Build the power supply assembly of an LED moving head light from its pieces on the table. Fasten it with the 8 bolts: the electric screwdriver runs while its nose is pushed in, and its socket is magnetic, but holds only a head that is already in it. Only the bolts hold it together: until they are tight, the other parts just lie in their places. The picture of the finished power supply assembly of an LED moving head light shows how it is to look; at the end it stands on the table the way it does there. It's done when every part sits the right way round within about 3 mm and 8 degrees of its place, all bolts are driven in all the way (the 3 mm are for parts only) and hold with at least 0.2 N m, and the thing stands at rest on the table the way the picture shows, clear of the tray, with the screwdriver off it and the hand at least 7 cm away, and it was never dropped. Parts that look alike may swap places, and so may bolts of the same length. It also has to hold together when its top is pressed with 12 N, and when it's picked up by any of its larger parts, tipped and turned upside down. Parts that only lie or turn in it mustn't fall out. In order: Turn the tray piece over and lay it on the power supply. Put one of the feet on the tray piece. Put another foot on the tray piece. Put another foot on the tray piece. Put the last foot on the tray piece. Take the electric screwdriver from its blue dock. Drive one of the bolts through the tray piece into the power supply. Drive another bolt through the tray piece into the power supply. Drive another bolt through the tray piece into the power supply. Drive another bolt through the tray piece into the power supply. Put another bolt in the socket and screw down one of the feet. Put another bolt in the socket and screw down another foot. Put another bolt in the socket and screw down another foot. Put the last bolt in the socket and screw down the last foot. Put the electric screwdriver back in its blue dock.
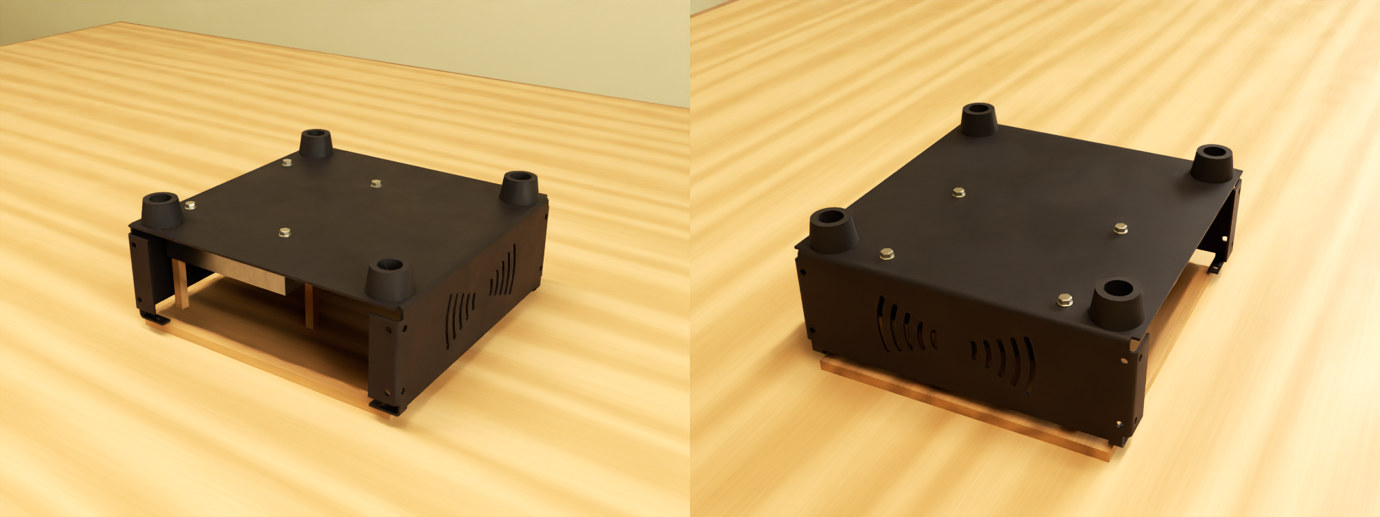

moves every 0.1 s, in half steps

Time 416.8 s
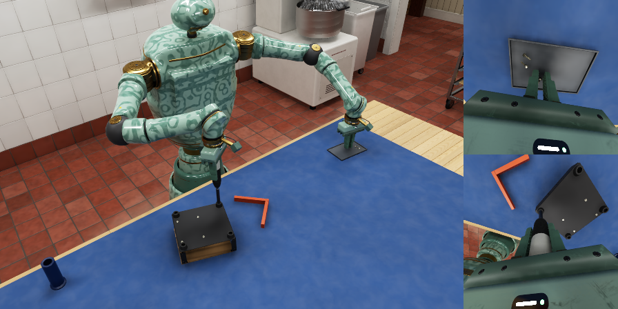C536 R474700495501600500468500405030e402655500 L613750599499600500409499459011e576661651

L498494500
L498486502
L498480504
L495476508
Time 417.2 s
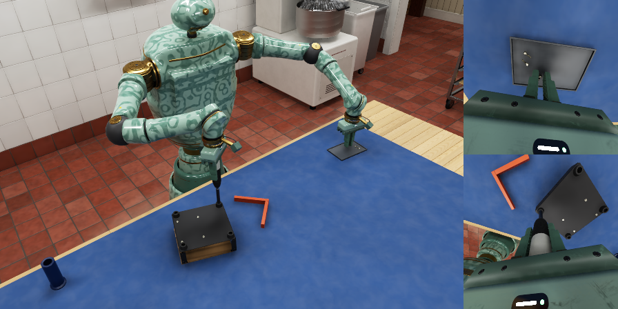C536 R474700495501600500468500405030e402655500 L613747599499600500409499459011e576660653

L495476514
L492480515
L492484515
L495488510
